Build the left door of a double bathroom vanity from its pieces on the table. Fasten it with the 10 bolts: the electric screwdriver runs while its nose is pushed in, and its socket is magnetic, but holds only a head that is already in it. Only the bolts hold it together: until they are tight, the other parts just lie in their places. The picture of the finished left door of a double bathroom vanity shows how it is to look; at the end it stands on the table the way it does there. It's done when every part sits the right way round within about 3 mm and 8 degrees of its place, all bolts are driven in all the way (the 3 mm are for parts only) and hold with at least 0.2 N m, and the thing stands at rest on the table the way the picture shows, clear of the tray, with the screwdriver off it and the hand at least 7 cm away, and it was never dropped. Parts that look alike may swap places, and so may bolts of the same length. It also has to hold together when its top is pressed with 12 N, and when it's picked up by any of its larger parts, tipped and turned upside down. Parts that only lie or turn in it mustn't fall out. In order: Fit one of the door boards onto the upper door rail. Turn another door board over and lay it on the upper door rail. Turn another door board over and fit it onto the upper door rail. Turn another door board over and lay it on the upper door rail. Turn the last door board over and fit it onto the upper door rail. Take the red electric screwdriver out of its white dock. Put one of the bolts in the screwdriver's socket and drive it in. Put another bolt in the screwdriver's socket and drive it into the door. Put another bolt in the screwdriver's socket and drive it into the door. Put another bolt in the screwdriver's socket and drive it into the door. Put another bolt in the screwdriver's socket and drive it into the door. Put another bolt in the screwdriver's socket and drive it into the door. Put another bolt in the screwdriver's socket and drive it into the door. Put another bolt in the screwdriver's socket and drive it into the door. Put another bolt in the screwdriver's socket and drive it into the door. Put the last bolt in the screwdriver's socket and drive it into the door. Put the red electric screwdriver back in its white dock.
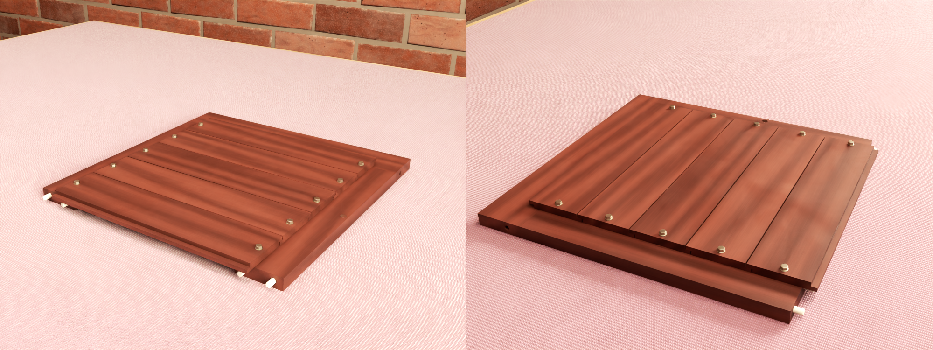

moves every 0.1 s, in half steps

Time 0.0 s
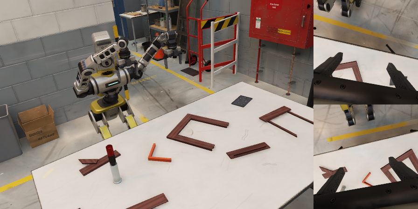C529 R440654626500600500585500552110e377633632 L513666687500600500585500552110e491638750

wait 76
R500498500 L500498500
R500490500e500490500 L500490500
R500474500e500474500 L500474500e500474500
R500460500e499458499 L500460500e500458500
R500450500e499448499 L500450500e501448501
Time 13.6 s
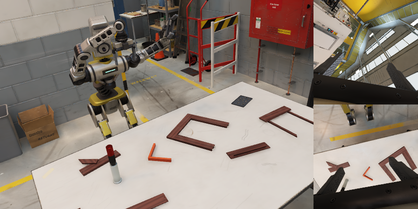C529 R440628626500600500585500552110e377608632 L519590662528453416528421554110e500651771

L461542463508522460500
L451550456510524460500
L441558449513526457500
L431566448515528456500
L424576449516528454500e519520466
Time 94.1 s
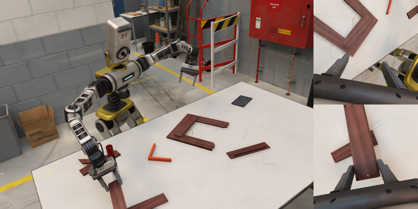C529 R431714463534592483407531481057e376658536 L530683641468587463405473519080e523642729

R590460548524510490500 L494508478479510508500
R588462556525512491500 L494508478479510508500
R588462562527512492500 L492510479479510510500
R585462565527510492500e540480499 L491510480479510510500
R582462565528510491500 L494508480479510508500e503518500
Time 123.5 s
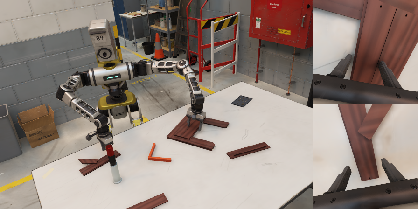C529 R403736546498600498438500578076e351651587 L535740596486599509417484554068e529659657

R500544500
R500538500 L500496500
R500526500 L501490501
R501514499 L501480501e503504508
Re506500500 L501472499
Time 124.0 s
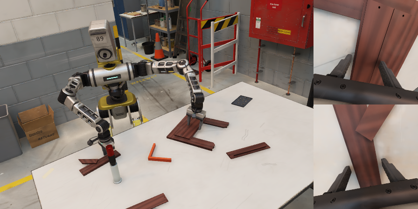C529 R404743546498600498438500578076e353657586 L535737597486599509417484553068e529658658

R500500500 L499470499e503496508
R500502500500500500460 L499470499
R499504501500500500460 L500480503
R500502500500500500460 L501482499
R500502500500500500490 L500492500
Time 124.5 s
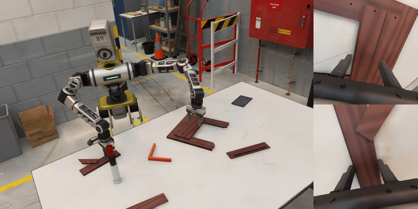C529 R404743546498600498438500578057e353656586 L535730597486599509417484554068e529657660

R500502500500500500490
R500502500500500500490
hold
hold
L500500500
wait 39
R500500500 L499498499500500500512
R500496500 L490494499502496504500
R500488500 L480490498500490511500
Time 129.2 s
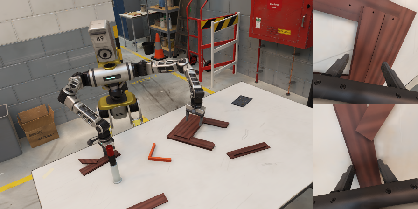C529 R404743546498600498438500578057e353656586 L533729596484598509416481552080e529657660

R501474501 L462478497500482520500
R504458504501498496500 L440468496501472531500
R509444514502494483500 L425456492501464540500
R518432525502490472500 L418450488504458545500
R526426539505486457500 L413448489507458548500
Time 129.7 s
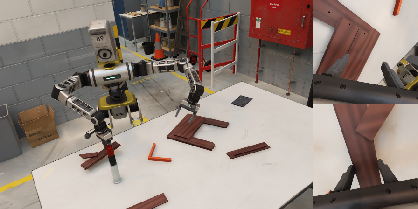C529 R407728550514599500434509574057e345650587 L515718594450587500416452524080e531657664

R535422550507480446500 L412452491510460551500
R537418557506478439500 L414456492512462551500
R538418561504480438500 L415458491517464552500e505506515
R540422563503480436500 L413460489518468553500
R541428561499482435500 L413462486520472555500
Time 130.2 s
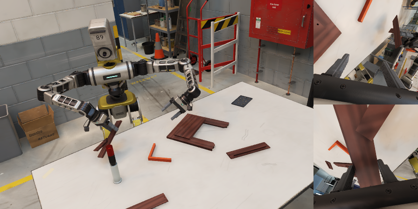C529 R417707566565576510437546562057e320652593 L491707592417555488446416489080e532660668

R538436561497484434500 L415466488522474555500
R535440561497484434500 L418466488524476556500
R532446559494488434500 L419470489524480556500
R531452557494490434500 L419472489524484556500
R525460552494492439500 L422476489522488552500e495518479
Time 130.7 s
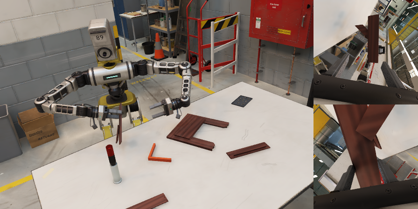C529 R426692583595526517469580552057e308672600 L468698589403510479499408461080e532666668

R521468542495496448500 L428480486519492543500
R515480531495498462500 L429482485513494529500
R510488521497498477500 L429488485507496518500
R504494510498498490500 L433492486503498508500
L443494487
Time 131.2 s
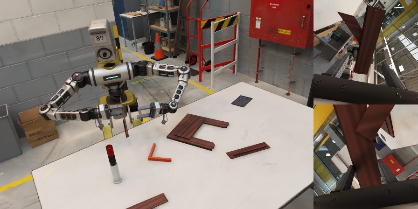C529 R429687589598502518489587549057e308689605 L449694585403493475519414453080e529670660

L460496490
L476500493
L489500497
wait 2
L500500500
hold
